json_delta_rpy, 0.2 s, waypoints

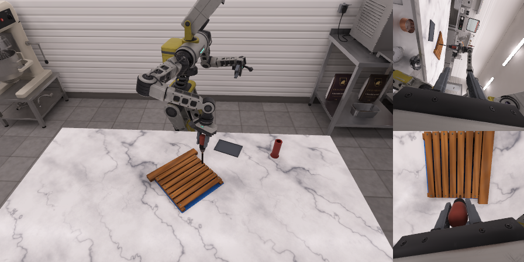R 274 -515 176, -7 -19 -98, -94 33 0, 32. L 309 142 238, 0 -100 1, 0 1 100, 40. Base. Camera 524 -1324 987, -25 72 -65, 95 32 -1

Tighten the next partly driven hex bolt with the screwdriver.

{"right": {"position": {"x": -0.3, "y": -0.3, "z": -5.2}, "rotation": {"roll": -0.1, "pitch": -0.1, "yaw": -0.1}, "grip": 0.00}, "left": {"position": {"x": -0.3, "y": -0.4, "z": -0.1}, "grip": 0.36}, "base": {"forward": -0.3, "left": 0.0, "turn_left": 0.0}}
